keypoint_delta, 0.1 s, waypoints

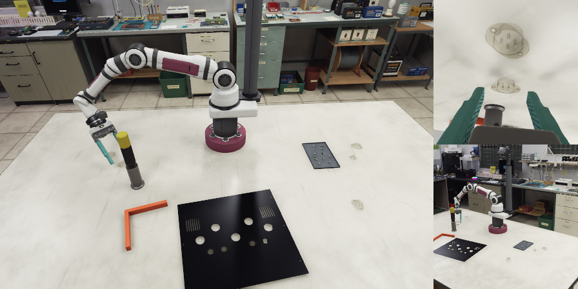R -394 642 753, 48 75 -47, 70 0 72, 54. Camera 675, -2 62 78, 100 3 0

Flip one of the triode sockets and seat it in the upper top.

R507511492
